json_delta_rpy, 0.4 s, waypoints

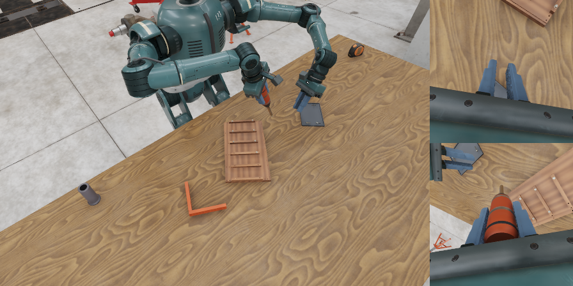R 439 -1 248, 0 41 -91, 43 -83 -37, 36. L 473 179 103, -1 -51 -86, -95 28 -16, 17. Base. Camera 920 -545 851, -54 36 -76, 62 78 -7

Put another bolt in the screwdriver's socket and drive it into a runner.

{"right": {"position": {"x": -1.9, "y": -55.1, "z": -10.3}, "rotation": {"roll": -10.9, "pitch": 6.0, "yaw": -23.6}, "grip": 0.00}, "left": {"position": {"x": 29.2, "y": 36.0, "z": -23.4}, "rotation": {"roll": 21.6, "pitch": -2.9, "yaw": -15.7}}, "base": {"forward": 0.1, "left": 0.1, "turn_left": 0.0}}
